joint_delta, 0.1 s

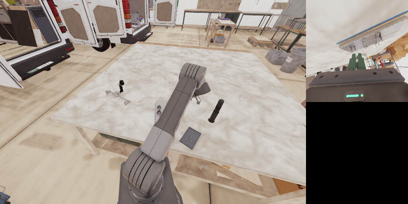R joints 41 70 44 47 93 -108, 594 -302 92, 22 77 -60, -88 42 21, 6. Torso joints 449. Base. Camera -86 -13 736, 73 -10 -68, -13 -99 0

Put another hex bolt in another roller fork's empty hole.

R485530452488521407501 B500500500
